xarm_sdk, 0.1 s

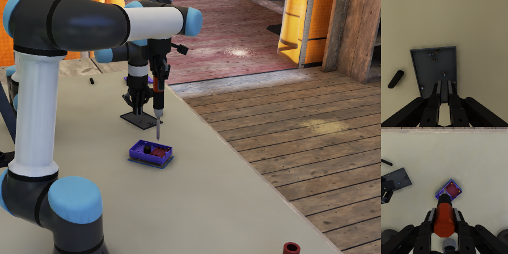R 437 35 270, 0 0 -100, 0 -100 0, 32. L 453 294 55, -1 3 -100, -96 -27 0, 10. Camera -117 -1371 876, 39 80 -45, 91 -41 4
right.set_servo_cartesian([436.7, 35.4, 270.0, 179.8, -0.1, -0.1])
right.set_gripper_position(323)
left.set_servo_cartesian([452.7, 293.7, 55.3, -179.9, 1.7, -74.4])
left.set_gripper_position(100)

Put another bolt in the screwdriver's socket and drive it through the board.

right.set_servo_cartesian([436.7, 35.5, 270.1, 179.9, -0.1, -0.1])
right.set_gripper_position(226)
left.set_servo_cartesian([452.5, 293.6, 55.4, -179.9, 1.7, -74.4])
left.set_gripper_position(94)
